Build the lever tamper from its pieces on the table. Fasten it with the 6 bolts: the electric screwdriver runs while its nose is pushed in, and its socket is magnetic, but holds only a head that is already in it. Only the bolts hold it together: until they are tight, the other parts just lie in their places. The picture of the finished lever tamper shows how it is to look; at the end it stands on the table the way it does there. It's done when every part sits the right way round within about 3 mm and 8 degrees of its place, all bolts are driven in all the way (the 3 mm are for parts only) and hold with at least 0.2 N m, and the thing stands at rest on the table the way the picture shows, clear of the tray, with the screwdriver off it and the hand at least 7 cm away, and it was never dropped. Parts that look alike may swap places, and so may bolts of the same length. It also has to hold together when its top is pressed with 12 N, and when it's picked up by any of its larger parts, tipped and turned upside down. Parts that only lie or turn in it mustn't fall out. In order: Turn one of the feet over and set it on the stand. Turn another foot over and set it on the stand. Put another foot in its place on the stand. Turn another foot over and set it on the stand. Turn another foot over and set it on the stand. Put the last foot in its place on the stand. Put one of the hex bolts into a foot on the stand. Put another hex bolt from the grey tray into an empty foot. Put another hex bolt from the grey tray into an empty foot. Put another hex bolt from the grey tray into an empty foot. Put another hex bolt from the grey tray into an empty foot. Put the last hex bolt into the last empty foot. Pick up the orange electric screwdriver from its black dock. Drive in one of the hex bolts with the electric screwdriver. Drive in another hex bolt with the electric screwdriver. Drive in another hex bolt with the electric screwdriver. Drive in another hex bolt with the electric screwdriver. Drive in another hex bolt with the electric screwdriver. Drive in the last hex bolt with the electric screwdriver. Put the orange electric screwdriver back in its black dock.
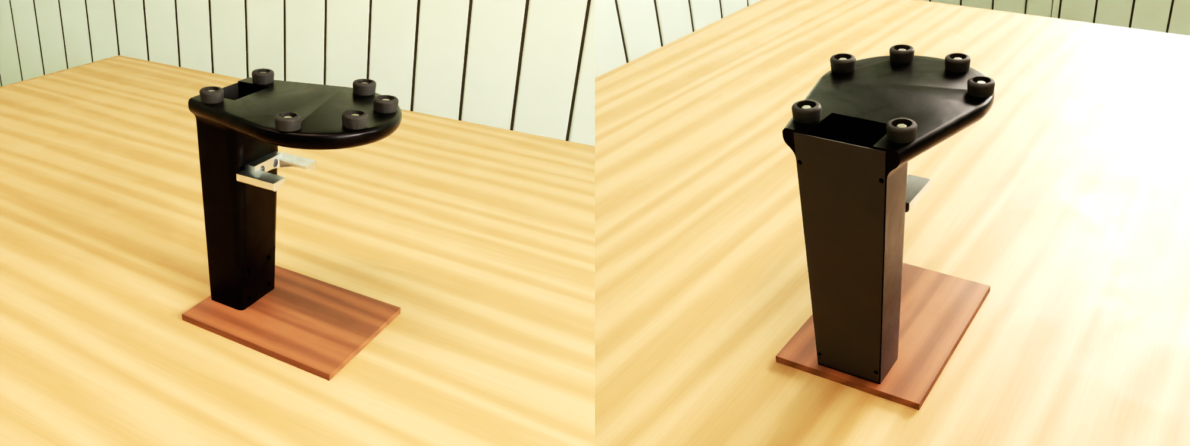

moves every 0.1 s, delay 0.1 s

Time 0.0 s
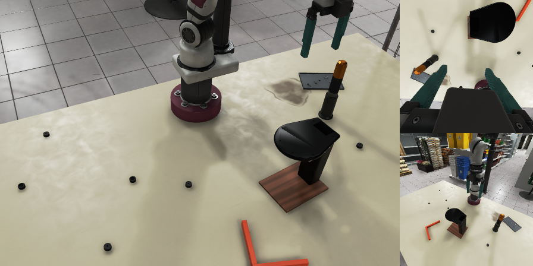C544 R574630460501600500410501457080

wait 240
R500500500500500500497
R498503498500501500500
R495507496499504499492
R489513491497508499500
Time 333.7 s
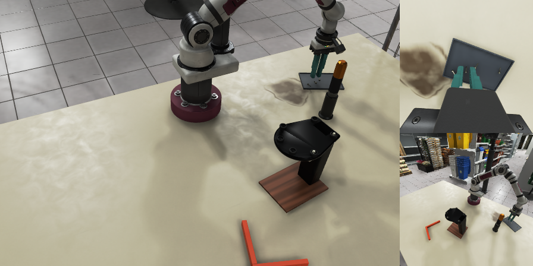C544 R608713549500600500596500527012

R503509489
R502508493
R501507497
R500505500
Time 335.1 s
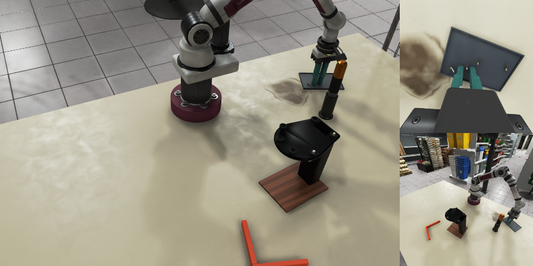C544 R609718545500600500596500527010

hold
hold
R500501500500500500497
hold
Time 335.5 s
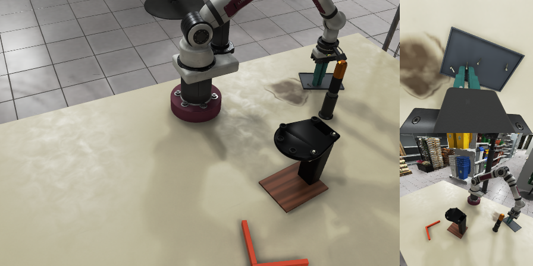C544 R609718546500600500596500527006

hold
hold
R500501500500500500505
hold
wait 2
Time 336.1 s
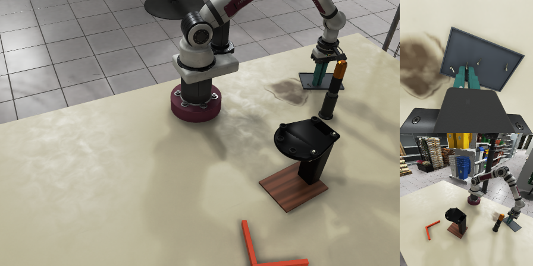C544 R609718546500600500596500527006

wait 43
R500500500
R500496500
R500491499500501500500
R497486494499504500500
R495481488497508500500
R491475481496512500500
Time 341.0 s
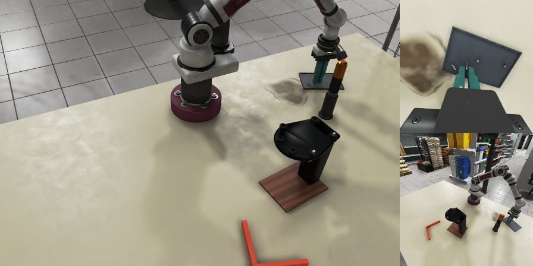C544 R608713544500600500597500523006

R487471474495516500500
R484467469494520500500
R482465468493523501500
R480464467492524502500
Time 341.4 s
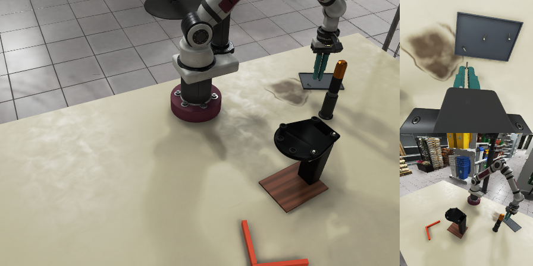C544 R603700532501600493600499497006

R478464467491525503500
R477464467491526504500
R476465467492527505500
R475467468492528505500
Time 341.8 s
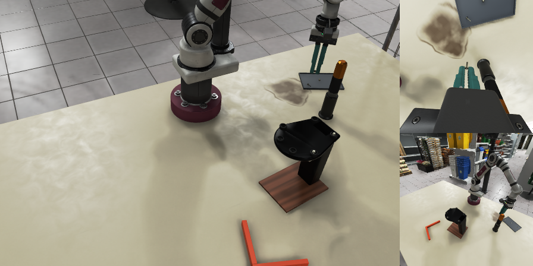C544 R595687520495599484594500465006

R475469470492529506500
R474472472493529507500
R473473474493529508500
R474474475494528508500
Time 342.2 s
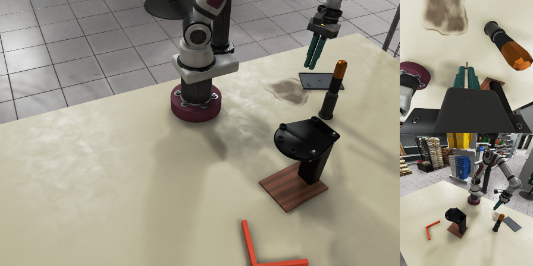C544 R583672505478596481567501426006

R476476476495529509500
R477478478496529509500
R477480480496529509500
R478482481497529509500
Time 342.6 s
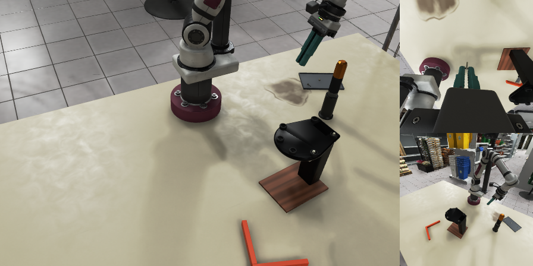C544 R573662495461591488530501405006

R480483482499528510500
R481486484500528510500
R482488484500529510500
R484490485501529509500
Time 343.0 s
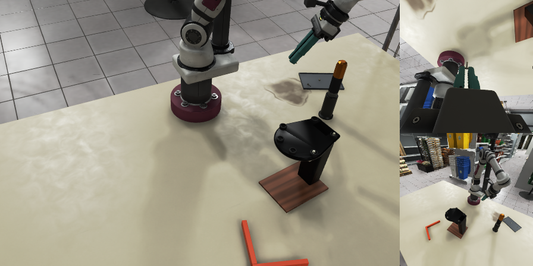C544 R564655488448585507488501401006

R485491486502528509500
R486492485503528508500
R487493485504528508500
R488494485505528507500
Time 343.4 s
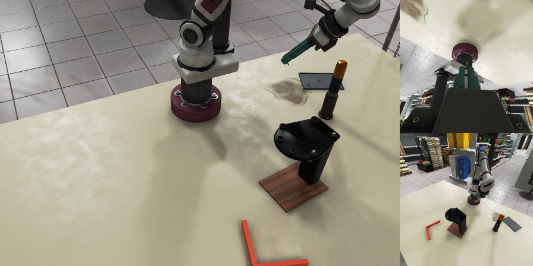C544 R558651481447578534447501415006

R490495485505528507500
R492497484506528506500
R493498484507527505500
R493499482507527504500
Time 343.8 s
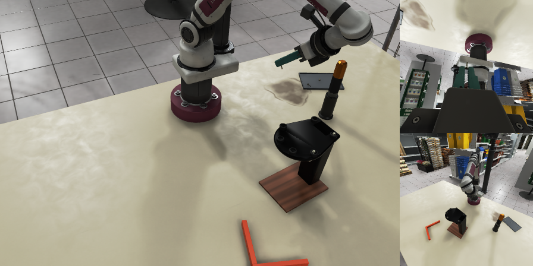C544 R554649474461569561416501445006

R494500480507528503500
R495501479507528503500
R496502479508527502500
R496503478508527501500
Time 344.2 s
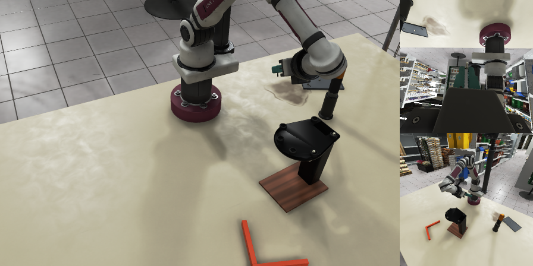C544 R552649467484561578402500480006

R496504476507528500500
R496504474507528499500
R496505471507528498500
R495505469507528497500
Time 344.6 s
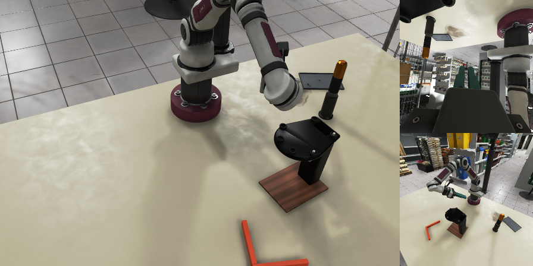C544 R550650455524549584404500527006

R493506468507528496500
R491507466506528496500
R490507464506529495500
R489508462505529494500
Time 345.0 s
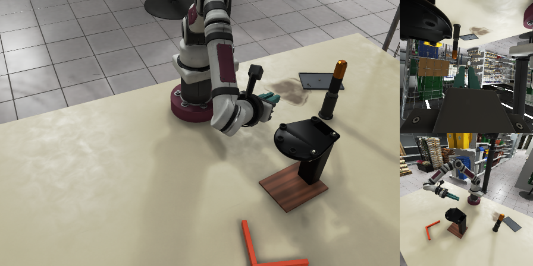C544 R547653440559538571423500564006

R488508460505529494500
R486508460504528494500
R485508461503527494500
R485507465502524495500
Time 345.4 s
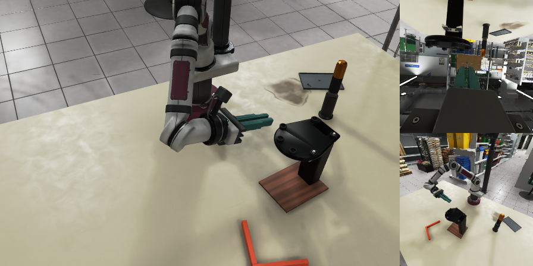C544 R541656423587526542456500590006

R487506472501520495500
R491504480500514497500
R495503487500508498500
R497502493500504499500
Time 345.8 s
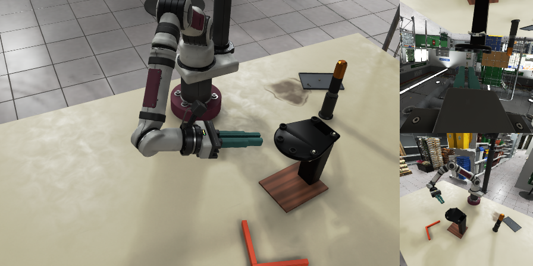C544 R536659411596519519480500598006

hold
hold
hold
hold
hold
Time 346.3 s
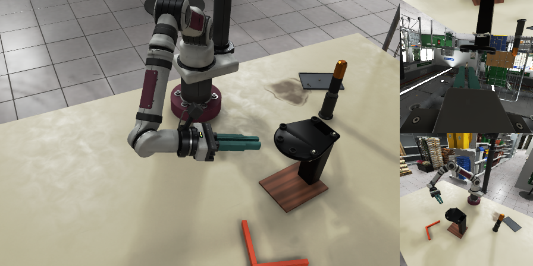C544 R536659410597519517483500598006

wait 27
R504500500
R509501500
R517501502
R525501503
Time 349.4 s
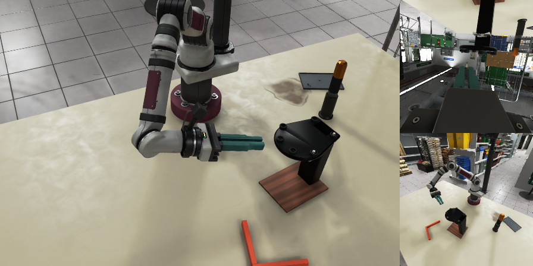C544 R540659411597519517482500598006

R529501504
R529501503
R527501503
R525502504
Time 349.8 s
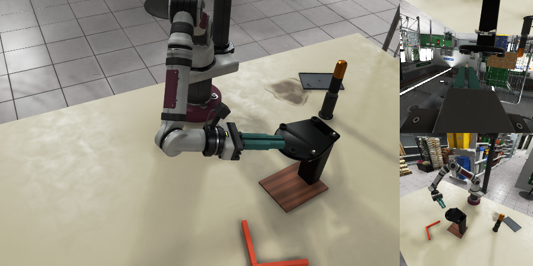C544 R553660413597519517482500598006

R519503504
R511505502
R504506501
R501507501
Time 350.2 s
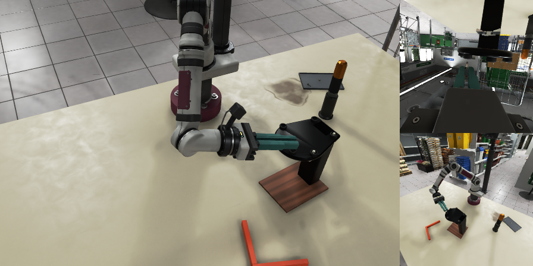C544 R558662414597518517483500598006

R500506500
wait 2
R500500500
R500501500
hold
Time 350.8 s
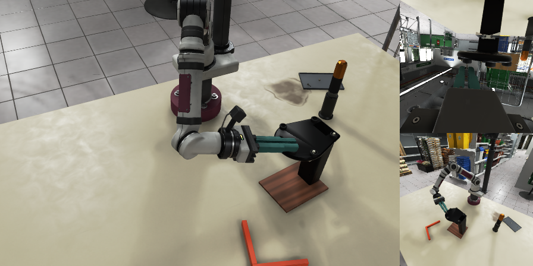C544 R558663414597519517483500598006

R500501500
R500501499
R500501499
R500501500
